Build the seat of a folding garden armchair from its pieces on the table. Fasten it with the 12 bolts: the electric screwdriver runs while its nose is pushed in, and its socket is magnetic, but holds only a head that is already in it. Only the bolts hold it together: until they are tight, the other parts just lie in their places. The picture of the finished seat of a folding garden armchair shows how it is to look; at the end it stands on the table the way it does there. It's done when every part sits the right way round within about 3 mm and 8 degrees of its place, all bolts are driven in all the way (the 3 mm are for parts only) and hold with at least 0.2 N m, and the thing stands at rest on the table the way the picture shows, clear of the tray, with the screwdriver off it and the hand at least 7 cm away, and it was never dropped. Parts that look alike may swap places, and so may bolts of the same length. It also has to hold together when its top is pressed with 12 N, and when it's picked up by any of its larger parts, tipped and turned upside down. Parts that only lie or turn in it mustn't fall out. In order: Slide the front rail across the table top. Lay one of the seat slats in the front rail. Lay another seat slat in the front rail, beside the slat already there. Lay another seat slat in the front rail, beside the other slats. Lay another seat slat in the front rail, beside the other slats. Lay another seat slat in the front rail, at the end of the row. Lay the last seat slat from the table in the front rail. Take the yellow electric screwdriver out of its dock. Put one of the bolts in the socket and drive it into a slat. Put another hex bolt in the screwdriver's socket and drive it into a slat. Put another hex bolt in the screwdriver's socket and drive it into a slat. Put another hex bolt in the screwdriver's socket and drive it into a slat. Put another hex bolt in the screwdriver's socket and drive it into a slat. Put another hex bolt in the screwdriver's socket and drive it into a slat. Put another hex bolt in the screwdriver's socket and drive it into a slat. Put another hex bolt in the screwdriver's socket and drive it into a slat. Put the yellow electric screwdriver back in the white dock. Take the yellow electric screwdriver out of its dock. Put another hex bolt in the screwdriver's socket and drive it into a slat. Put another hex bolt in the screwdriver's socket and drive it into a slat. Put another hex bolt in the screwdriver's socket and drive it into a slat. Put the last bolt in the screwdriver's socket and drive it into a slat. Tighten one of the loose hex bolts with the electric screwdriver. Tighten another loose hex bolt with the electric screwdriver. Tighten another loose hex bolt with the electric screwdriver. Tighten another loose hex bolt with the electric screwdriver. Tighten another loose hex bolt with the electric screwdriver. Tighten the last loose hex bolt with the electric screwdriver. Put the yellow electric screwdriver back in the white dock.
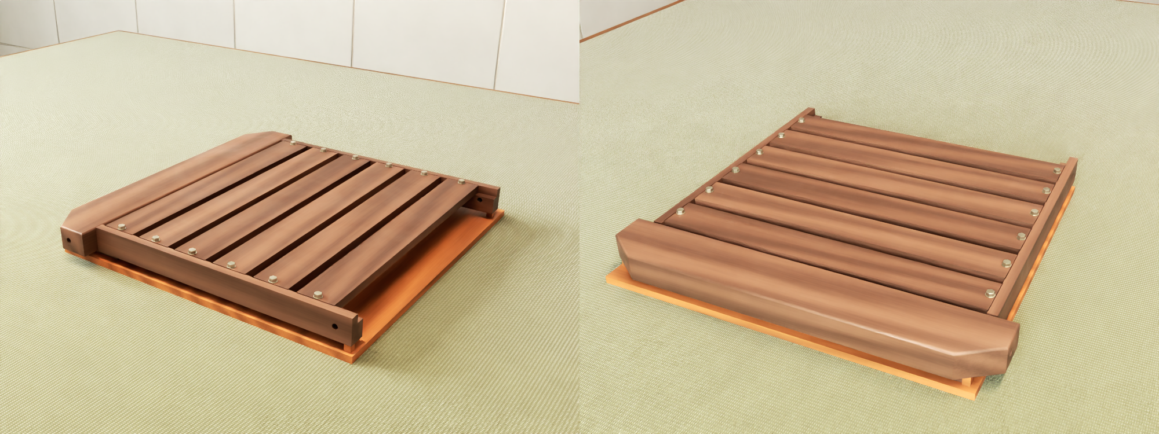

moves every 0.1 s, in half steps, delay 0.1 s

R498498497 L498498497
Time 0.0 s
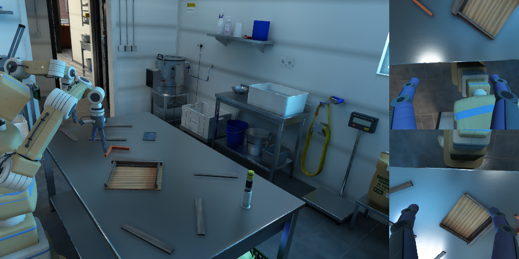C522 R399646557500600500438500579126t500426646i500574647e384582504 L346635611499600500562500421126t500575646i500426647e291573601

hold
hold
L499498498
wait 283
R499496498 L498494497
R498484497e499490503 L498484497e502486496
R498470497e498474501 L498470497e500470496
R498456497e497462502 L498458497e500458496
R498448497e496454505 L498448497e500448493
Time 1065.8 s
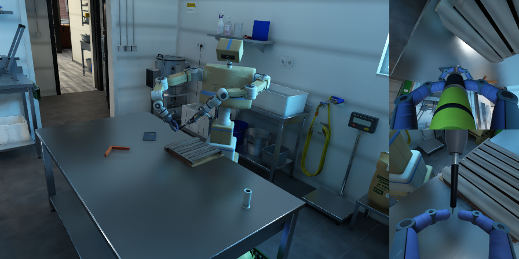C522 R483699745564576492488500401012t500486630i500514630e447626802 L507678743433573513489508401024t500522630i500481630e608617747

Ri500501500
R502496503 L506494501
R489484505501500502500e500482493 L521484499498500501500
R468470509500498507500t500501500 L538472497497500499500
R438474518500496519500i500499500e491454501 L562470489497502495500
R416490528500494533500i500499500 L578474481496506493500
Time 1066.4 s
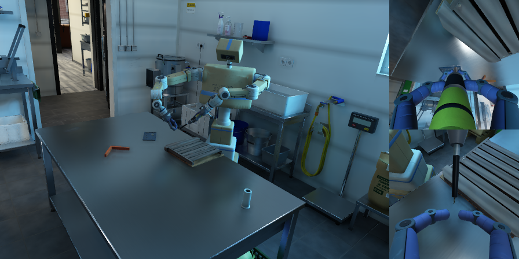C522 R480696746563578492488500401013t500485630i500515630e446622802 L511676742433573512490507401024t500522630i500481630e612616744

R403500533500494540500t500502499i500497498e490458511 L591484471494508490500
R400504537502492544500t500502499i500496498 L600490463491508487500
R397504539501492547500t500503499i500496498e493464512 L607494460490510485500
R400506540503492546500 L608498465490510485500
R401506535502492544500i500498500 L606492466490510485500
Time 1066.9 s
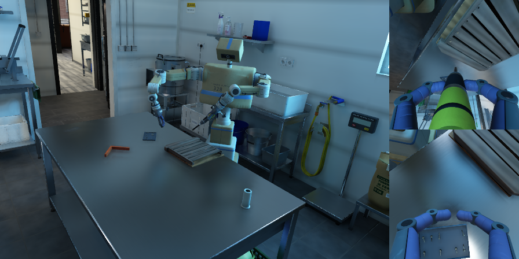C522 R454697754534594496494498400007t500487629i500511629e442612807 L534673734441580511484501401024t500522630i500481630e629609738

R406510531504492543500t500501500 L606494466492510484500
R427504523504494536500t500502500i500498500 L604490462492512484500
R450500518504494526500i500498500 L607492460492512484500
R476496511501496513500t500499501i500502502 L607492463492510484500
L610492463492510484500
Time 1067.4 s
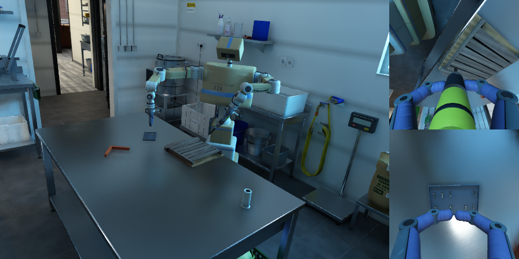C522 R431699761503600500501500400002t500490629i500509629e441609810 L561672723453588509475496403024t500522630i500481630e645602736

L610494463492512484500
L607494463495512484500
L604494462495510484500
L607492460492510484500
L608490462492512484500
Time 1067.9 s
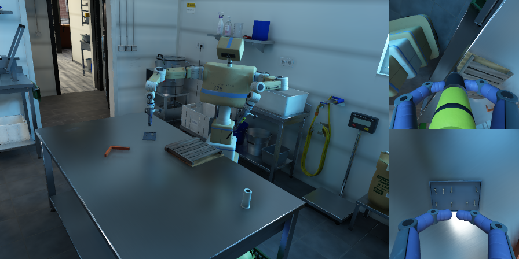C522 R430699761501600500502500400006t500488630i500511630e441609810 L589672713466594507465494407024t500522630i500481630e658596738

L604490462495512484500
L602492463495512484500
L602494463495512484500
L604494462494510483500
L601494464494510483500
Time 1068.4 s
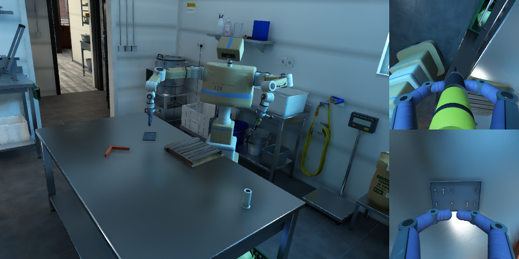C522 R430699761501600500502500400006t500488630i500511630e441609810 L616670702479598505454495411024t500522630i500481630e665591741

L603494461494512483500
L603496461495512484500
L598494464495512484500
L592494470496510483500
L578494477497508488500
